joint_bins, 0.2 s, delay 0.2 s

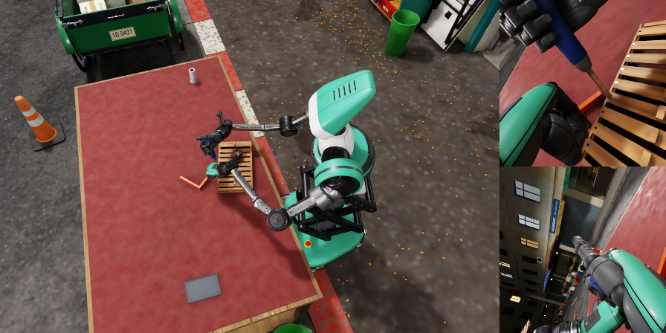R joints 42 12 -13 72 112 -53 24, 629 -32 227, -17 93 33, 96 23 -14, 0, tips 67 94 80, 22 45 82, 5 39 78, -12 37 72, -29 44 75. L joints 64 24 -57 88 44 -67 19, 599 15 63, 0 0 -100, -84 54 0, 0, tips 21 -44 80, 17 -47 124, 6 -43 74, -9 -40 66, -23 -39 60. Torso joints 204. Base. Camera 374 983 1579, 3 -56 -83, -100 -3 -2

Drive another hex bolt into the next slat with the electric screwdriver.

129 130 128 131 127 129 134 0 128 128 128 128 128 128 128 128 128 128 127 128 128 128 128 128 128 128 127 128 128 128 0 128 128 128 128 128 128 128 128 128 128 128 128 128 128 128 128 128 128 128
